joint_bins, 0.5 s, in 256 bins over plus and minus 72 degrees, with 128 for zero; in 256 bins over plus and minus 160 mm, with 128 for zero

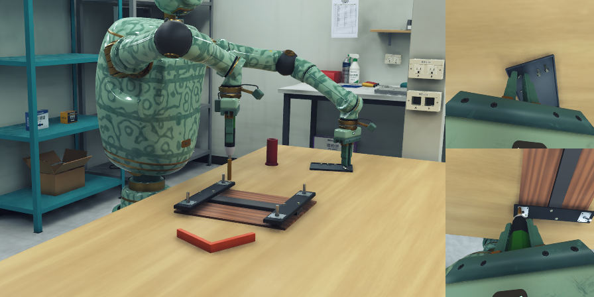R joints 117 36 -111 129 118 -86 95, 376 -126 166, 0 0 -100, 35 -94 0, 30. L joints 95 40 -117 59 124 -74 -157, 596 373 20, 0 0 -100, -25 -97 0, 13. Torso joints 273. Base. Camera 1163 -1779 502, -43 88 -20, 90 44 2

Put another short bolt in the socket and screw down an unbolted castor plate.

128 128 128 128 128 128 128 1 127 128 128 128 127 130 128 23 128 128 128 128
